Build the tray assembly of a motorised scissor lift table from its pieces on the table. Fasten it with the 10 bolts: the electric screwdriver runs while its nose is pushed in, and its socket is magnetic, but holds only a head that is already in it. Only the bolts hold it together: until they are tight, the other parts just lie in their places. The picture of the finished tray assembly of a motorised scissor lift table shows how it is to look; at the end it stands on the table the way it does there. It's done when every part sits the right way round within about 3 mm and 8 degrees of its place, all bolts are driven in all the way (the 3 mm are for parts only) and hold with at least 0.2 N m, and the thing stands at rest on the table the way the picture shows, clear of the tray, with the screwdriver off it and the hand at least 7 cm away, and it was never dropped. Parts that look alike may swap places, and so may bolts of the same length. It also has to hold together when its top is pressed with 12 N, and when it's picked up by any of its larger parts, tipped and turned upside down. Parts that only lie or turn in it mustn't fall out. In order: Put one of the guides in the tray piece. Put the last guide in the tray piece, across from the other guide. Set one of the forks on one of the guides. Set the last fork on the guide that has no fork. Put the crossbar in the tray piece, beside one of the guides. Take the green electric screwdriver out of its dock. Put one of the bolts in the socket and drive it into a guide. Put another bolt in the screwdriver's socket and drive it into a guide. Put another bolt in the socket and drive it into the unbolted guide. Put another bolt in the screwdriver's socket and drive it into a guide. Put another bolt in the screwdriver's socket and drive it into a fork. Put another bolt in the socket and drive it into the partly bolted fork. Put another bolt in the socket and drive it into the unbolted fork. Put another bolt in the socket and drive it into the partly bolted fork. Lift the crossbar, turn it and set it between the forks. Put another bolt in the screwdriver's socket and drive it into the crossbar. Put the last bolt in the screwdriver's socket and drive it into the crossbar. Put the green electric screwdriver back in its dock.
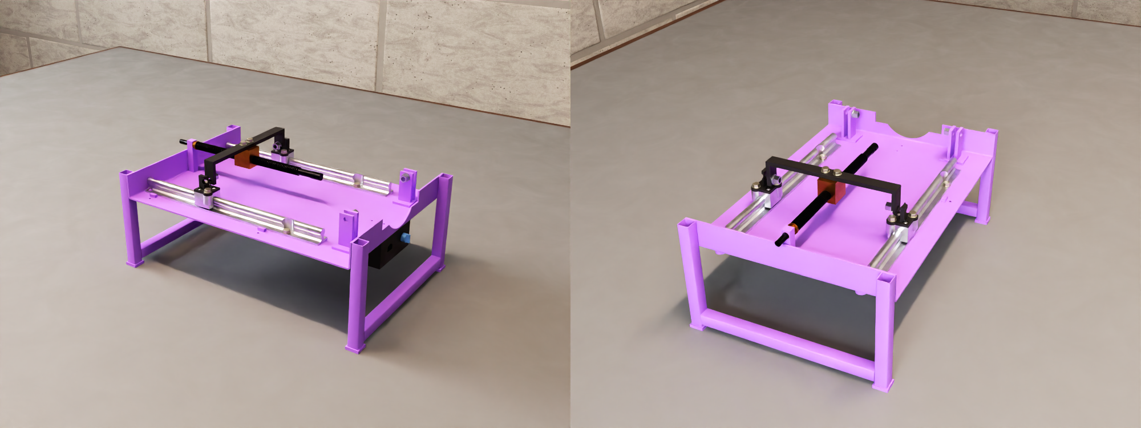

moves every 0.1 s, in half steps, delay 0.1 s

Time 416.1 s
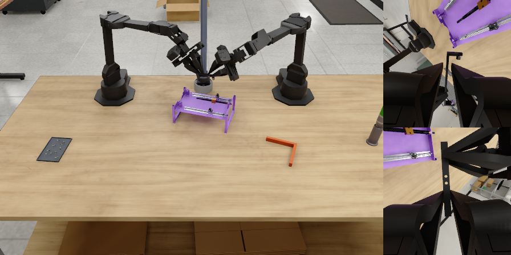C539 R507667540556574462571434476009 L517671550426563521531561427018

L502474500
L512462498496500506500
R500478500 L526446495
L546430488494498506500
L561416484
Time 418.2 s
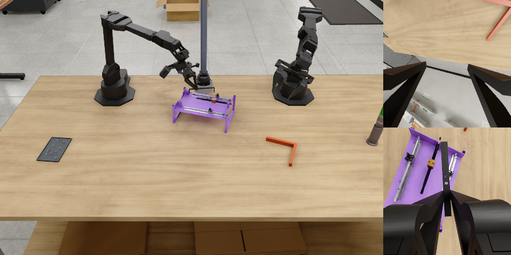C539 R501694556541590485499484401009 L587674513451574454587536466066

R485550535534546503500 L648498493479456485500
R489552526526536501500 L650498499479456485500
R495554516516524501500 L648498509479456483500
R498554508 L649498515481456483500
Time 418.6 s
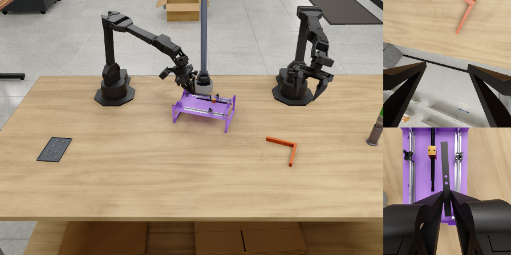C539 R498704561536593493471504404009 L613677511473573437596526489066

R500548504502506498500 L647498525481458481500
R502538500 L645498533481458481500
R502522500 L642498543481458479500
L638498551481458479500
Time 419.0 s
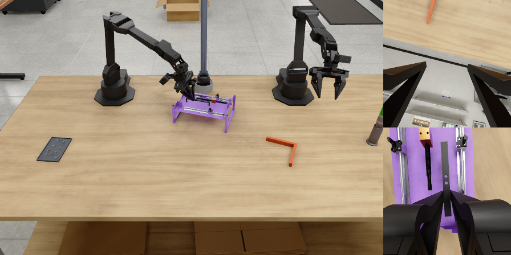C539 R498712562535593493469505405009 L636680516497569428598516511066

R504492498 L632498560481460477500
R506484496498500496500 L626498564481462477500
R506482496 L612498564483466477500
L594496561485470478500
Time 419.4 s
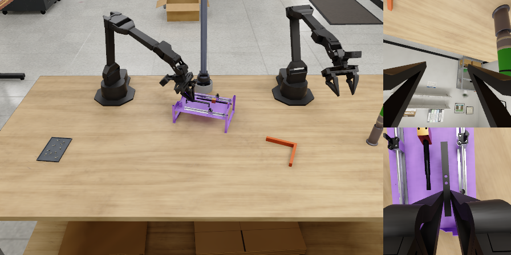C539 R498713562535593493469505405009 L654681524518564425596507528066

L570496550487476482500
L549494538490484486500
L531492523
hold
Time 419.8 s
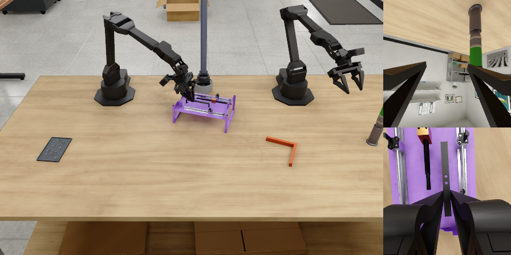C539 R498713562535593493469505405009 L666683532533558425591501540066

hold
L502486500
L500486498
hold
hold
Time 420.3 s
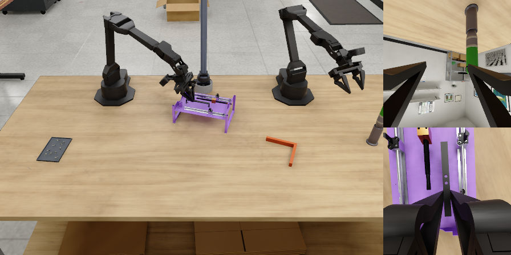C539 R498713562535593493469505405009 L667683533533558425591500541066

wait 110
R506486496
R506492498500502498500
R506496498
R506500496
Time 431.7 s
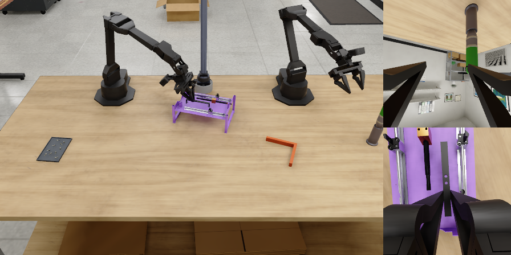C539 R498713562535593493468505405009 L667683533533557425591500541066

R506498496
R506498496500500498500
hold
R504498496500502500500
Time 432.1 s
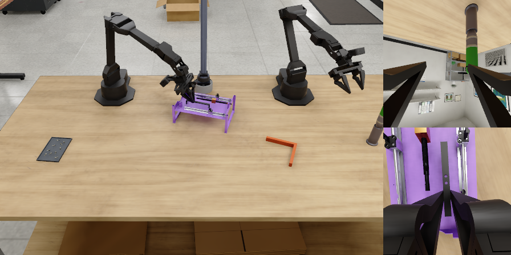C539 R498714562534594494468505405009 L667683533533557425591500541066

R504496496
R504496496
R504496498500502498500
hold
R504498498
hold
R502496498500500500500
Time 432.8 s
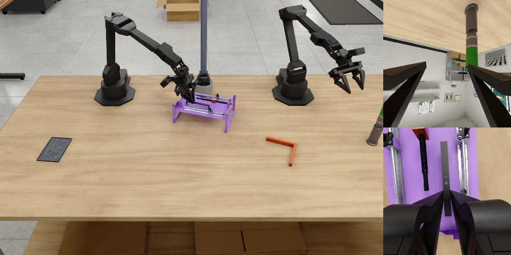C539 R498715562534594494467506406009 L667683533533557425591500541066

hold
hold
hold
hold
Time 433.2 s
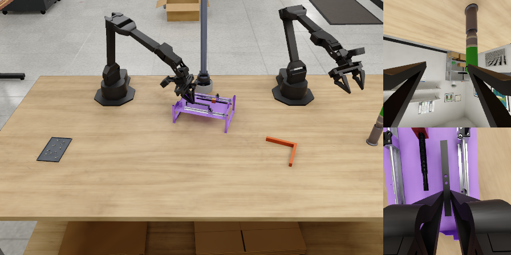C539 R498715562533594494467506406009 L667683533533557425591500541066

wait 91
L502488498
L506490494494498498500
L512496490490498496500
L521504483486496492500
L533514481480494491500
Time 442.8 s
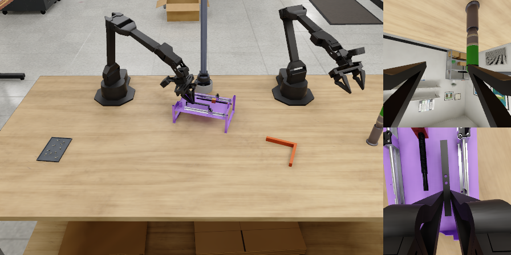C539 R498715562533594494467506406009 L668683531535554423591500541066

L541520479476492487500
L549524482471488485500
L552526490467486483500
L554524500465484481500
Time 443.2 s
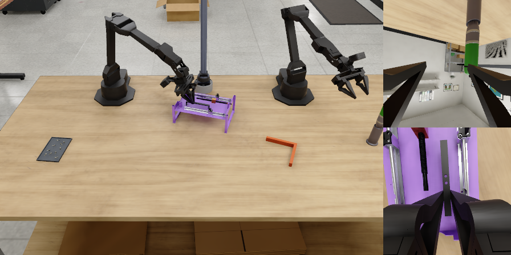C539 R498715562533594494467506406009 L674688529542541419589500546066

L550520510465484479500
L549516520467484477500
L543512531469482477500
L537508537471484479500
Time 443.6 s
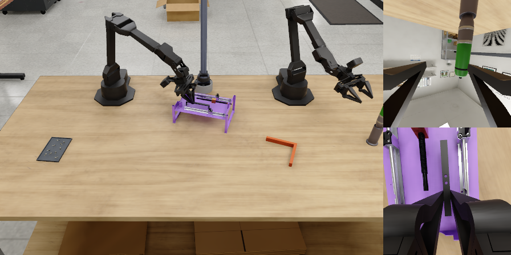C539 R498715562533594494467506406009 L682692531553521418584499554066

L529504537475484481500
L523500535479486483500
L515498528486490486500
L509496520490494490500
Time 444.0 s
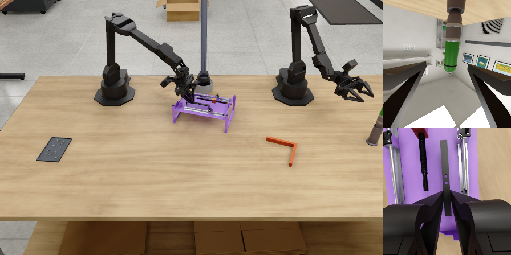C539 R498715562533594494467506406009 L685693536560507420580498560066

hold
hold
L502496502
hold
hold
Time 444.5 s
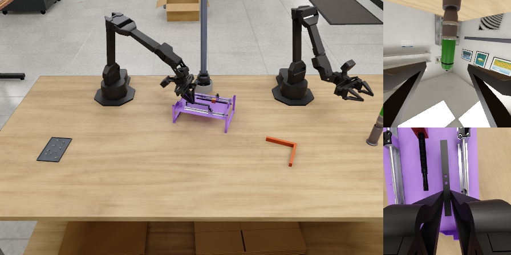C539 R498715562533594494467506406009 L686693538561504421579497561066

hold
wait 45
L510502494
L517514483500498498500
L529528471
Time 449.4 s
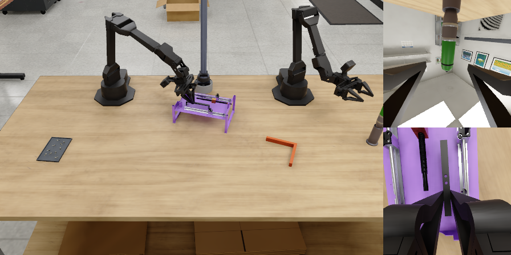C539 R498715562533594494467506406009 L686695537561505421579497561066

L537534461
L540546453496498496500
L544554448
L542552447496498494500
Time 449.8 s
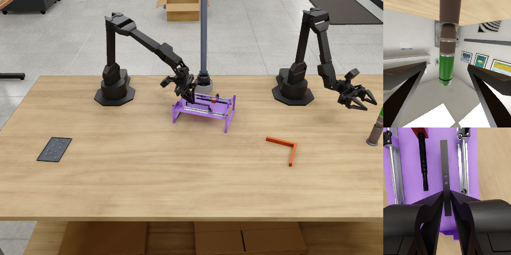C539 R498715562533594494467506406009 L692703531561505421579496561066

L542540449
L540524449
L540510449
L536498453
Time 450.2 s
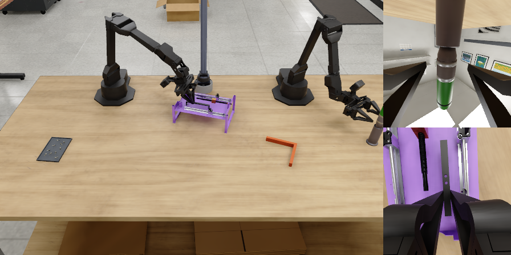C539 R498715562533594494467506406009 L697710523562504421579496562066

L531494459
L523490471
hold
L508486490496500498500
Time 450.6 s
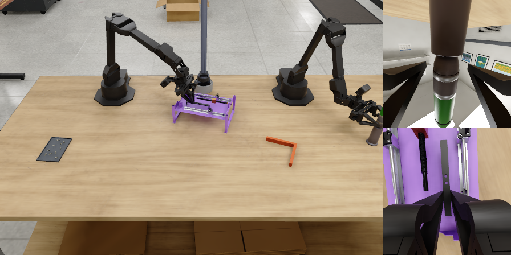C539 R498715562533594494467506406009 L701711518562504422579495562066

L504484494
L502482496
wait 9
L502478494494500496500
L502472492492502496500
L502466488490502494500
hold
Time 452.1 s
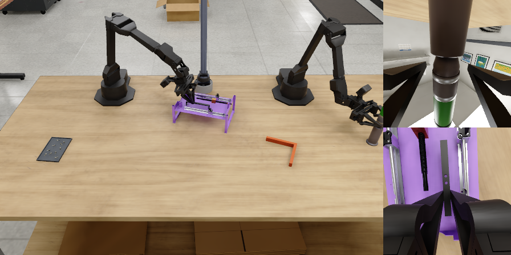C539 R498715562533594494467506406009 L701711518562504421579496562066

hold
L502476494
hold
hold
L502482496
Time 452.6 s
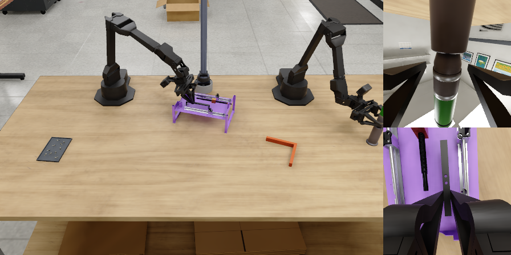C539 R498715562533594494467506406009 L701709517561502421579496561066

L502482496
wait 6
L502484496496500498460
L502484496496500498460
L502484496496500498460
L502484496496500498460
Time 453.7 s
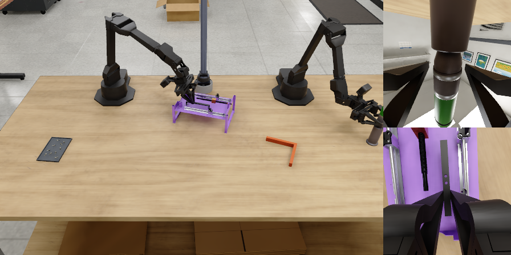C539 R498715562533594494467506406009 L701709517561502421579496561048

L502484496496500498460
L502484496496500498464
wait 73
R504490498498500496500 L502480496496500496500
R506484496498500496515 L504472496494500496500
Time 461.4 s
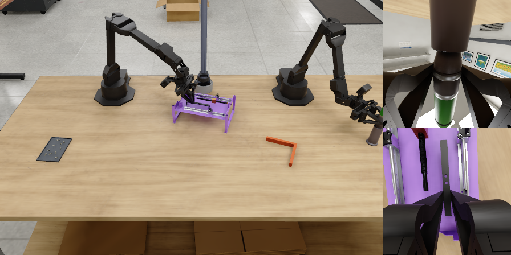C539 R498715562533594494467506406009 L701709517561502421579496561036

R506482496498500496510 L504470496492500494500
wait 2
R506480496
R504466496496500494500 L504454494
R500444496496500492500 L504432492490500494500
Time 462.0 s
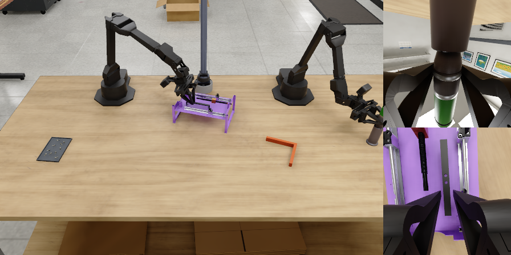C539 R498716562533594495467506406019 L701709517561502421579496561036

R492422492 L504404492
R482400489494500490503 L502376492486502492500
R471410469492498494500 L502362492
R462438445492498500494 L504358494
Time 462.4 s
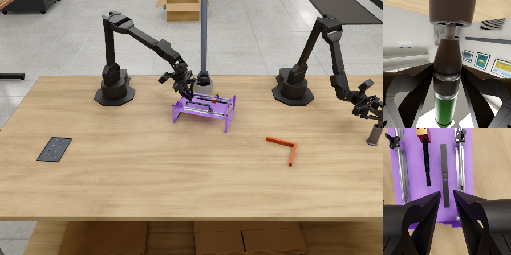C539 R495708561533594494468506405022 L701700517561502421579497561036

R451466418490496504500 L504358496
R440480394490498506491 L502358496490500494500
R430490380488496506500 L490364492490504494500
R424498377490496508500 L469372483488508494500
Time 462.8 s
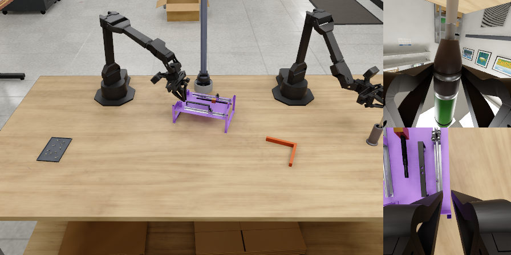C539 R486706547529595491471500404013 L701685516561502420580498561036

R418500381490496508500 L441394464488516494500
R412502385490496508500 L412418443490526494500
R406502389492496510500 L390438430492532494500
R400502393492496510503 L375446426492534494500
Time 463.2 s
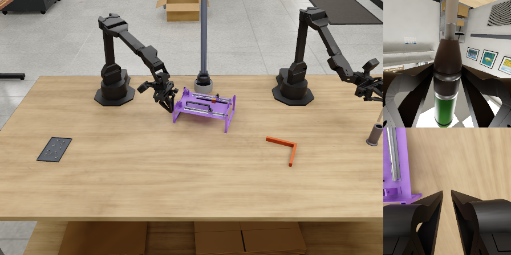C539 R471708529523597488474495403013 L690679510551503414586498551036

R394502400494496510500 L368446430490536494500
R391502406494496508495 L364444437488536494500
R387500412494496508500 L364444445488534496500
R383500416496496508500 L362444449488534496500
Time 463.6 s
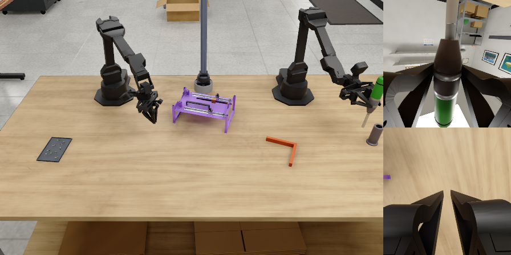C539 R456711516518598488478492403011 L672678500536503407593498536036

R379500424496496510500 L358444455488534496500
R376500430498496510500 L357444461488534496500
R372500436498494508500 L357450469488534498500
R368500440498494508500 L355458473490534500500
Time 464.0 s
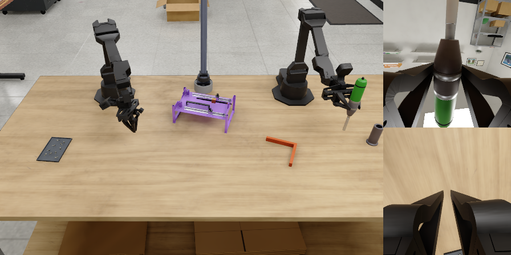C539 R434713504512599489482491402011 L646676493515502401599498515036

R364500447498494508500 L353458481492534500500
R362502455498496508500 L350456489492536500500
R363504463500496508500 L350452497490536500500
R361506469500496506500 L350448505488536500500
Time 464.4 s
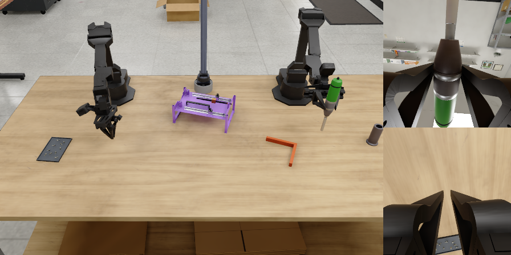C539 R412716497508599490486491401011 L623675491496502400600498496036

R359506475502496506500 L352446511488534502500
R357504481502494506500 L352450517490534502500
R358502489502494506500 L353456523490534502500
R358502495502494504500 L355462529492534502500
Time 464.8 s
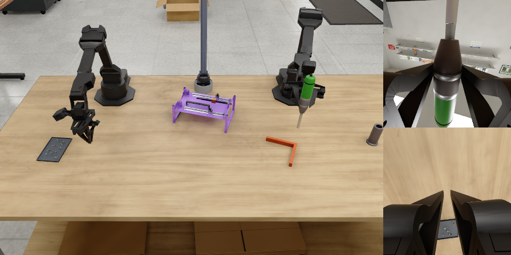C539 R393718495506600493490494401011 L602673493479502402598498479036

R358502501502496504500 L355464537492534502500
R358504509502496504500 L357460545492534502500
R358502517502496504500 L360454553492534504500
R361502525502496504500 L362450559490534504500
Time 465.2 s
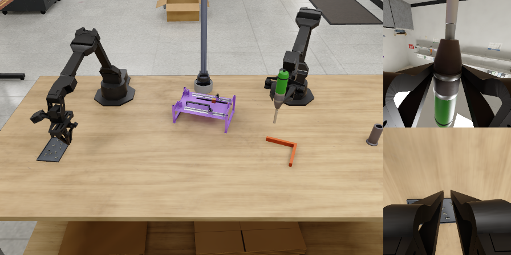C539 R368721497504600497494497400011 L577672501458502409591498458036

R371502528502496502500 L366450565490534506500
R383504528502496502500 L370450572490534506500
R405514525502496502500 L373456578492534504500
R429528520502498502500 L375466582494534504500
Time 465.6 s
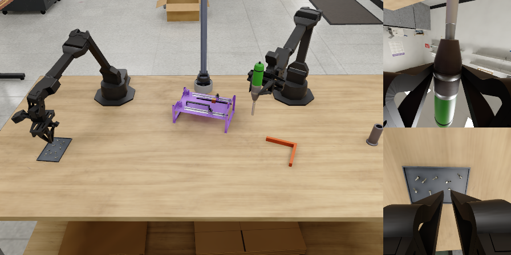C539 R350724502504600500497500400011 L559670510444501417583498444036

R454536514 L379466586494534504500
R476538503 L385460592494534506500
R492530500 L391454598494534506500
R498516498 L395450604492532508500
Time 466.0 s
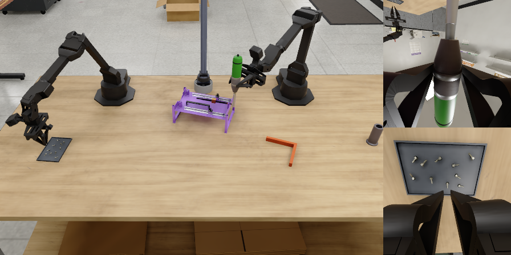C539 R343731504503600501497501400011 L538669526428502431569498428036

R498498496 L400450612492532508500
R498484492496498502500 L404448615492534508500
R496480492494498502500 L408454617496534508500
L414462617496534506500
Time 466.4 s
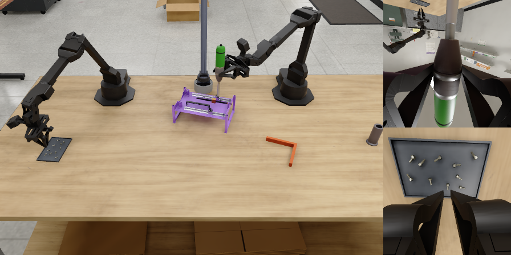C539 R343732505503600501497501400011 L522667545416501445555497416036

R496478492 L420464621496532506500
L426458627496532506500
L438452624496530508500
L450448612496528510500
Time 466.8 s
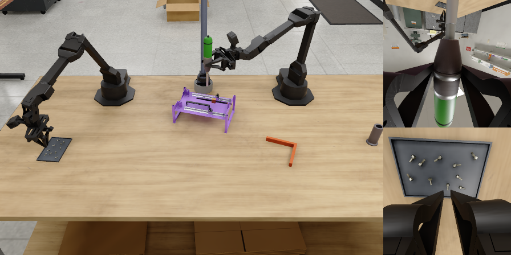C539 R343732505503600501498501400011 L511666565408502461539497408036

L463450591496522510500
L474452569496516510500
L486454545496510510500
L493456524
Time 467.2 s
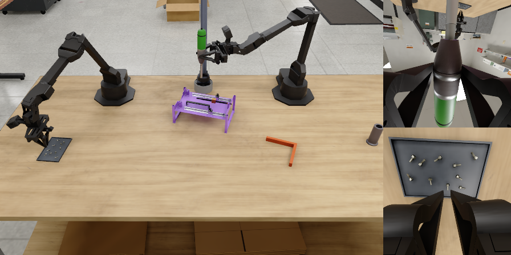C539 R343732505503600501498501400011 L506665578404502471529497404036

L498458508
L502460500
L502462498
hold
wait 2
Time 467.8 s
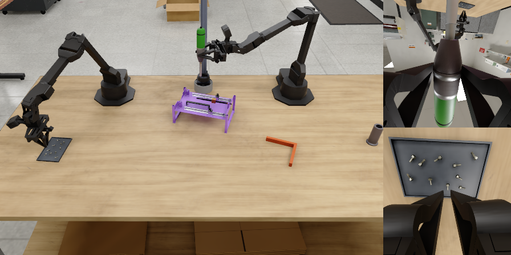C539 R343732504503600501498501400011 L505665579404501472528497404036

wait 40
R498480492
R500492494496504502500
R502508496500506500500
R502518498
R502524498502504500500
R500520496
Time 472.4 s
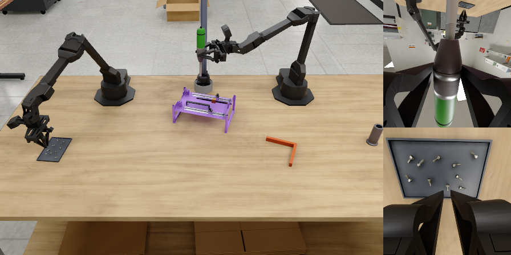C539 R343734505504600502495502400011 L505665579404501472528497404036

R500516496
R500514496
R500512496
R500508496
